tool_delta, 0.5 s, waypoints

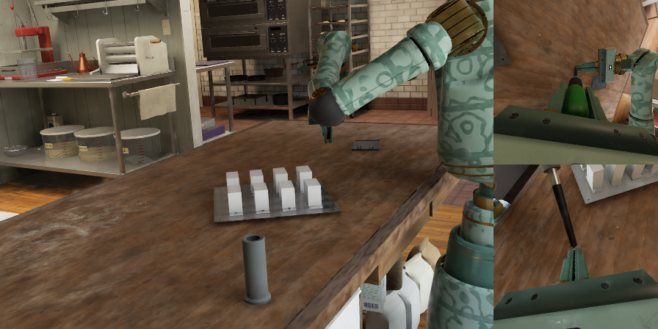R 236 392 1786, -2 71 -71, -100 0 2, 2. L 231 254 1674, 0 81 59, 36 -55 75, 34. Base. Camera 476, -2 25 97, 100 7 0

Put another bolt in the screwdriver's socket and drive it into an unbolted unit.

R500500500500500500498 L500500505501499499467 B500500500
